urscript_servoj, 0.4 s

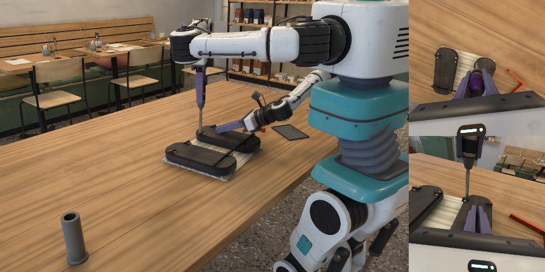R joints 61 3 -113 89 -12 -61 -78, 501 151 59, 78 45 -44, 50 -86 0, 7. L joints 84 37 -81 82 83 -95 -89, 539 219 187, 1 2 -100, 73 -69 -1, 32. Torso joints 386. Base. Camera -483 880 565, 76 -51 -40, -55 -83 0
servoj([1.0721, 0.0524, -1.9703, 1.5449, -0.2108, -1.0651, -1.3618]) # right
rq_move(240) # right
servoj([1.4618, 0.6381, -1.4190, 1.4253, 1.4522, -1.6499, -1.5499]) # left
rq_move(191) # left
set_torso([0.386])
set_base([0.000, 0.000, 0.0000])

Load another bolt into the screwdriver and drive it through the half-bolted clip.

servoj([1.0711, 0.0513, -1.9705, 1.5405, -0.1977, -1.0627, -1.3649]) # right
rq_move(238) # right
servoj([1.4573, 0.6497, -1.4140, 1.4283, 1.4575, -1.6451, -1.5592]) # left
rq_move(255) # left
set_base([0.000, 0.000, 0.0002])
